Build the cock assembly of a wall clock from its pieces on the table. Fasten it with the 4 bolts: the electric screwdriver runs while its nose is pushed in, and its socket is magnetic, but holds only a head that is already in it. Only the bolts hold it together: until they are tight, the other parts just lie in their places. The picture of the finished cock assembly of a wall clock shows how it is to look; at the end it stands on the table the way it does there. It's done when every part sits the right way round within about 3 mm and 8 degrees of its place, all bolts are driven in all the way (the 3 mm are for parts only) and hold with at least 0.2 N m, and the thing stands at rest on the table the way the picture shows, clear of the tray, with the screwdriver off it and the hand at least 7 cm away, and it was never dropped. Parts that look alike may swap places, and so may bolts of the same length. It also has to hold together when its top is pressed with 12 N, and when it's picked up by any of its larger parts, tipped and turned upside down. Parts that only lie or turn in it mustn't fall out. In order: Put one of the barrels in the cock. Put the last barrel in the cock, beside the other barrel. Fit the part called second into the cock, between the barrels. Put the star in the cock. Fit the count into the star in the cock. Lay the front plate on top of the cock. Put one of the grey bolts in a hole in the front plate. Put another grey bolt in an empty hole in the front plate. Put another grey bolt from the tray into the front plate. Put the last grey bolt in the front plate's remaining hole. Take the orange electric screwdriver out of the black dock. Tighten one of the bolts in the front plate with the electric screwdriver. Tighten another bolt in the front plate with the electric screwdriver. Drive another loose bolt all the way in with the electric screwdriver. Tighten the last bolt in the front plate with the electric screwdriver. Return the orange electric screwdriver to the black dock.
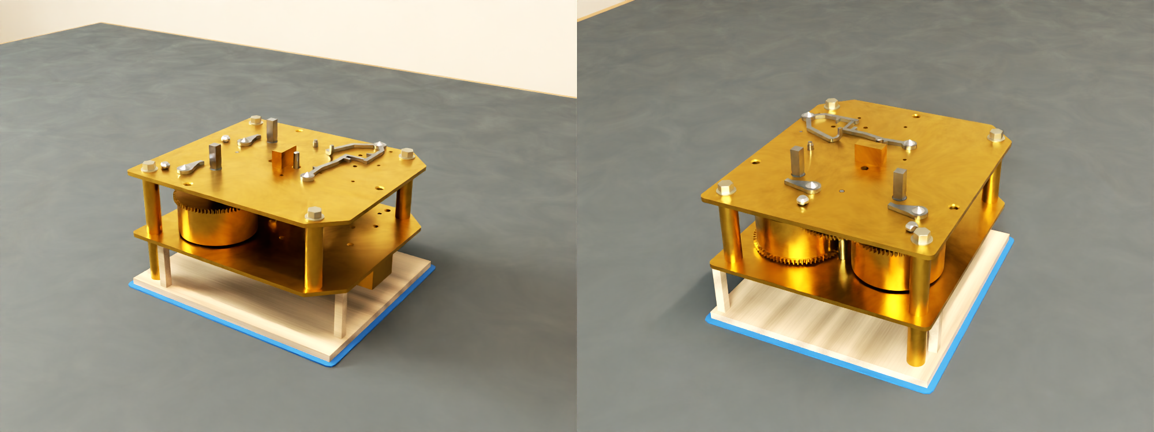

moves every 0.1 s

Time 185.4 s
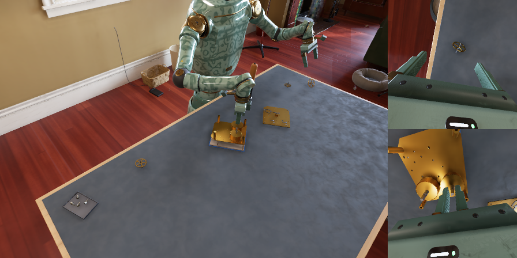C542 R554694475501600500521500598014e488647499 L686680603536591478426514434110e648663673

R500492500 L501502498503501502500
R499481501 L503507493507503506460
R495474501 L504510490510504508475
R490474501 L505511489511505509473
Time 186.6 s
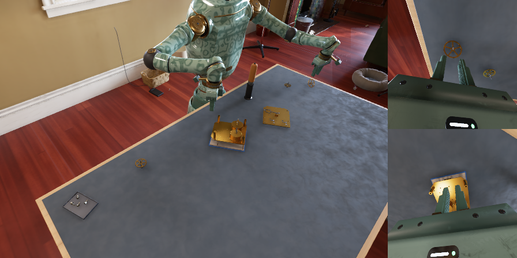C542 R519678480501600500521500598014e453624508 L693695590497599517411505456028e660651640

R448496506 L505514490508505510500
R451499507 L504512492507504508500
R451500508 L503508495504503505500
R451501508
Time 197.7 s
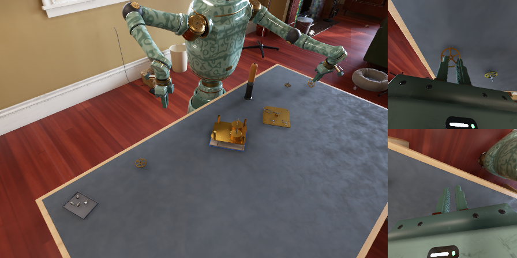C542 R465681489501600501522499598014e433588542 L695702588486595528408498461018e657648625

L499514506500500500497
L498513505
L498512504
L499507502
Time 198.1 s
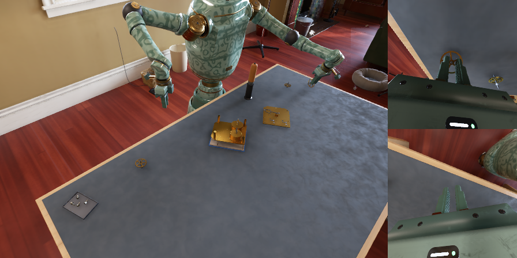C542 R465681489501600501522499598014e433588542 L694708590486595528408498461015e656650627

L499502501
hold
hold
L500500500500500500485
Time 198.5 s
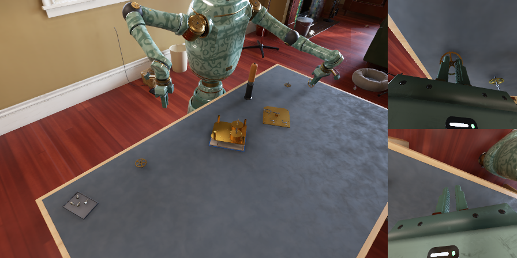C542 R465681490501600501522499598014e433588542 L694709590486595528408498461015e656651627

hold
hold
hold
hold
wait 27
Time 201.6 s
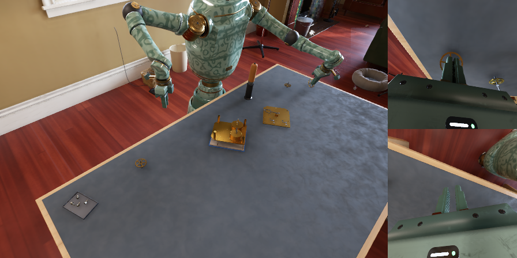C542 R465681489501600501522499598014e433588542 L694709590486595528408498461003e656651627

hold
hold
hold
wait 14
L500495500
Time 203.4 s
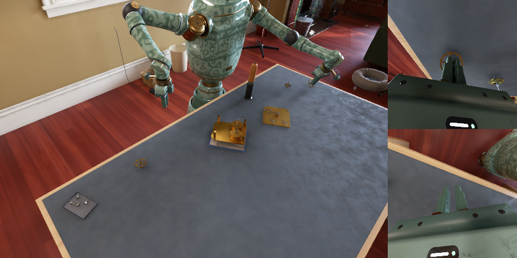C542 R465681489501600501522499598014e433588542 L694709590486595528408498461003e656651627

L499486500
L497477497
L492473492
L485472485e508486500
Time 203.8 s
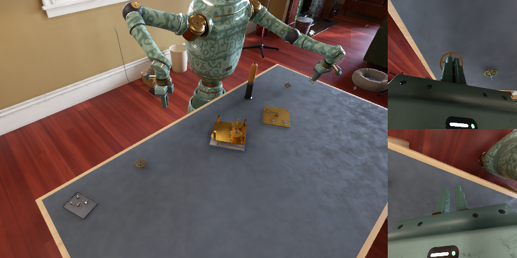C542 R465681490501600501522499598014e433588542 L692699587487595528408498461003e658649628

L479471477e510477497
L475470473e510470492
L472470471
L470471469e502473483
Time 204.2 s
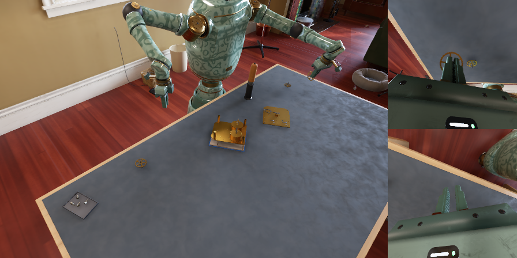C542 R465681490501600501522499598014e433588542 L681687576487595528408499461003e661639626

L469471469
L469471470
L470471471e496472478
L472471472
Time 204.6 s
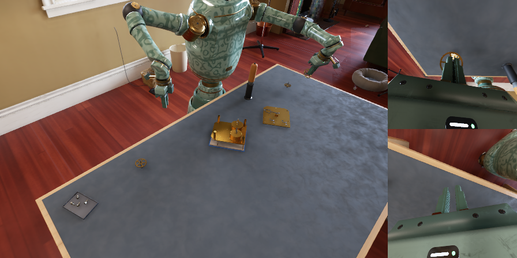C542 R465681489501600501522499598014e433588542 L668675564487595528408499461003e660628617

L475471472
L478476475
L484483482
L490490489
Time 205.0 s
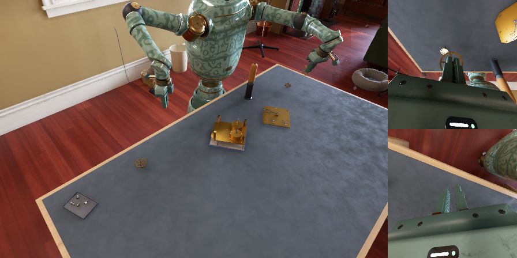C542 R465681489501600501521499598014e433588542 L660666554486595528408498461003e656619608

L496495496
L499498499
hold
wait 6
B500497500
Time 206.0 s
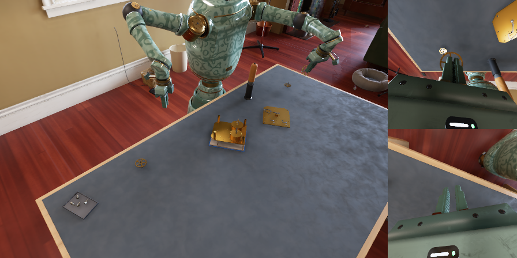C542 R465681489501600501522499598014e433588542 L659666554486595528408498461003e655618607

B500492500
B500487500
B500482500
B500477500
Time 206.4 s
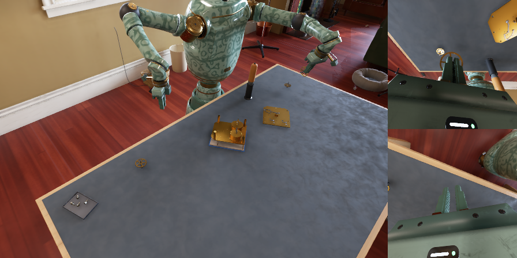C542 R461681486501600501522499598014e429588539 L655666550486595528408498461003e652618603

B500472500
B500468500
B500463500
B500459499
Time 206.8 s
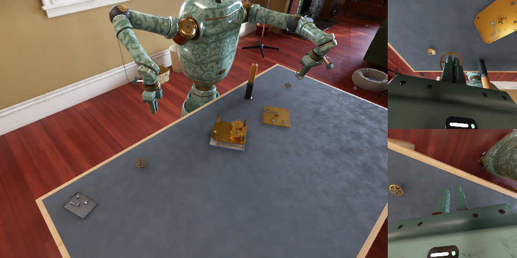C542 R451681477501600501522499598014e419588530 L646666541486595528408498461003e642618594

B500455499
B499452500
B499449500
B500446500
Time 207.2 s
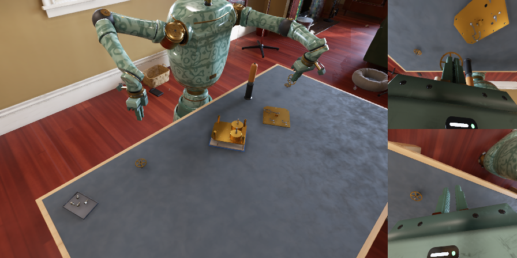C542 R436681464501600501522499598014e403588517 L630666528486595528408498461003e626618581

B500445500
B500444500
B500442499
B500441499
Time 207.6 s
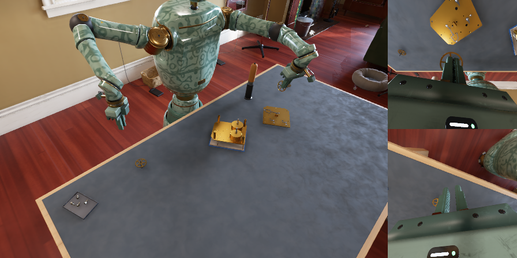C542 R418680448501600501522499598014e386588501 L612666512486595528408498461003e608618565

B500442500
B500443500
B500443500
B499444500
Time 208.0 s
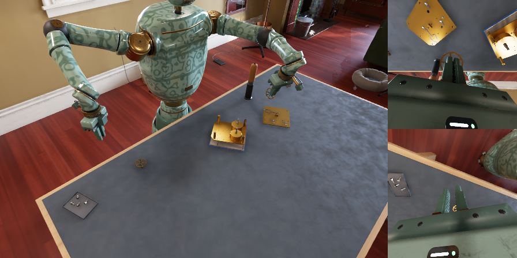C542 R400681432501600501522499598014e367588485 L594666496486595528408498461003e590618549

B499447499
B500449499
B500451500
B500455500
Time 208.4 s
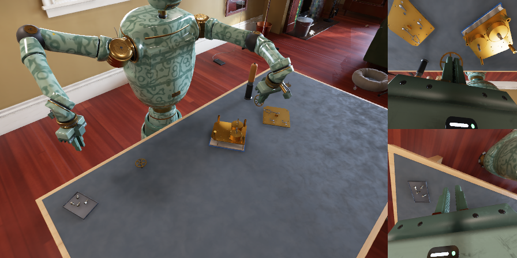C542 R383681418501600501522499598014e350588471 L577666481486595528408498462003e573618534

B500459500
B500463500
B500467500
B500471499
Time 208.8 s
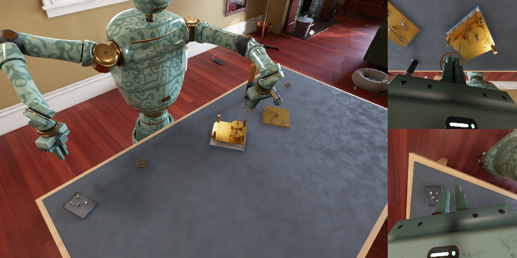C542 R371681407501600501522499598014e338588460 L565666470486595528408498461003e561618523

B500476499
B500481500
B500486500
B500491500
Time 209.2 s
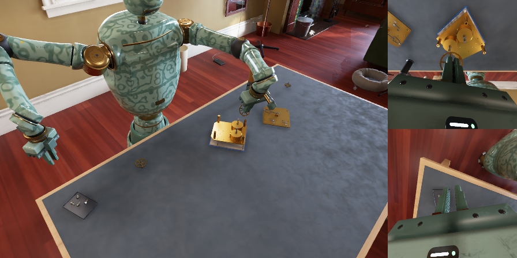C542 R364681401501600501522499598014e332588454 L558666464486595528408498462003e555618518

hold
hold
hold
hold
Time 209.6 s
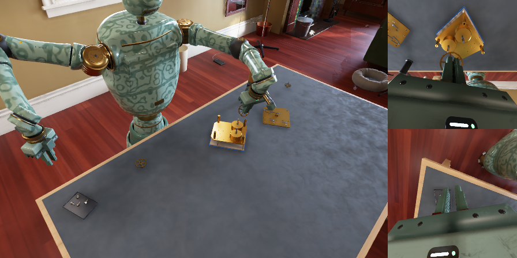C542 R363681401501600501522499598014e331588454 L558666464486595528408498462003e554618517

hold
hold
hold
hold
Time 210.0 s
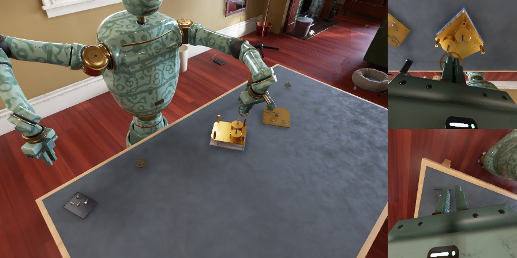C542 R363681401501600501522499598014e331588454 L558666464486595528408498462003e554618517

hold
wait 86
L500500501499500500500
L501503502493501499500
L502506502487503497500
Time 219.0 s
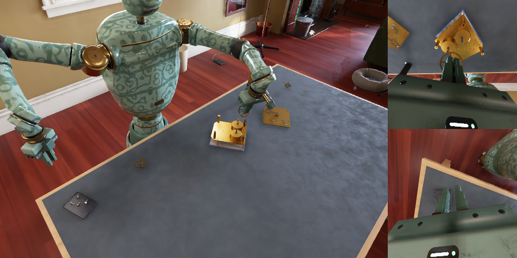C542 R363681401501600501522499598014e331588454 L558667464488597522407497463003e556620519

L503507503484503496500
L502506502482503496500
L502506501481504497500
L502507502482504497500
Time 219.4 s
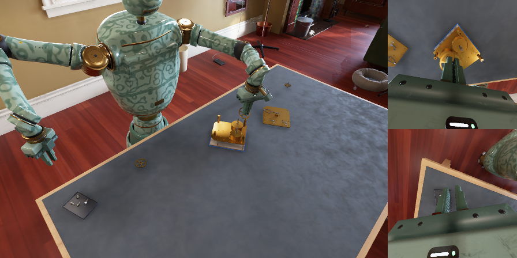C542 R363681401501600501522499598014e331588454 L559670465494600496405493469003e562629533

L503507502482503496500
L503506502482503496500
L502506502481504496500
L502507502481504496500e497527534
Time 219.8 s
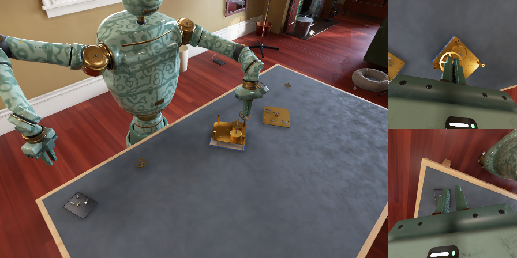C542 R363681401501600501522499598014e331588454 L560674466498595470403491476003e563639547

L502512502482503496500
L501518502484503497500
L500525503490502498500
L499530503
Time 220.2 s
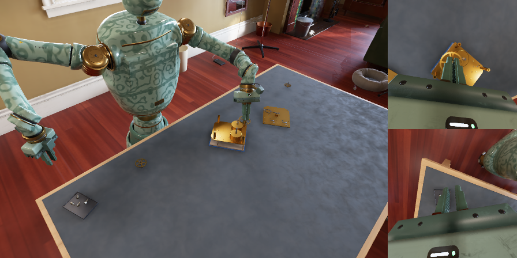C542 R363681401501600501522499598014e331588454 L561683467500588453402491482003e560649560

L497528502
L497523502
L495517502
L494512502
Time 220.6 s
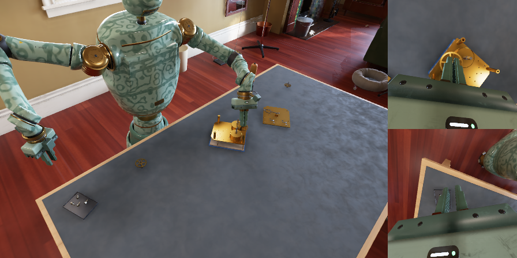C542 R363681401501600501522499598014e331588454 L559692467501588453402491481003e558654562

L496506501
hold
hold
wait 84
L499500500499500500500
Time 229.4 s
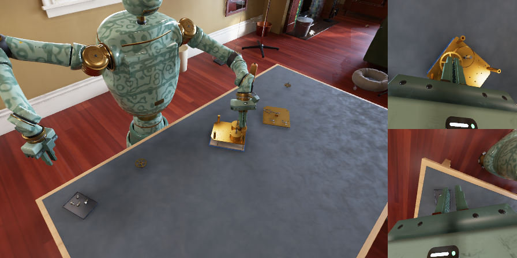C542 R363681401501600501522499598014e331588454 L559694467500588453402490481003e558655562

L496501500499501500500
L494502500
L495503500
L497504500
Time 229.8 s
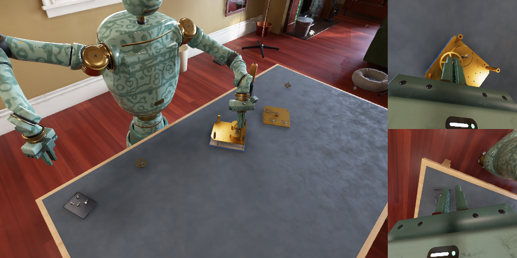C542 R363681401501600501522499598014e331588454 L557694467500588452402490482003e557656562

L499503500
L500502500
L500501500
hold
